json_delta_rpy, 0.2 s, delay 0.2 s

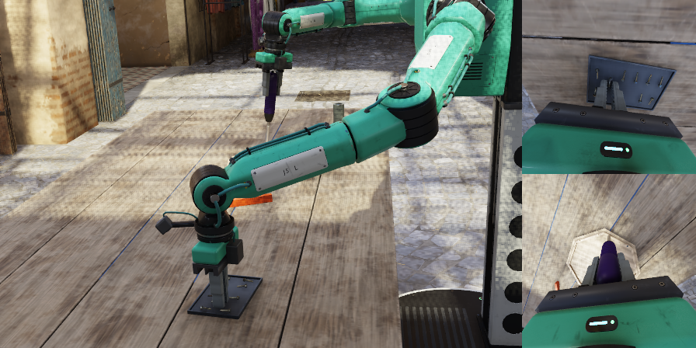R 575 -228 200, 13 2 -99, -70 -71 -10, 33. L 536 745 15, 0 0 -100, -14 -99 0, 9. Base. Camera 268 1773 589, 17 -94 -31, -99 -16 -5

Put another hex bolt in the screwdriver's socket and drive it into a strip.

{"right": {"position": {"x": -0.3, "y": -0.1, "z": 0.2}, "grip": 0.21}, "left": {"position": {"x": 0.0, "y": -0.3, "z": -0.2}}}
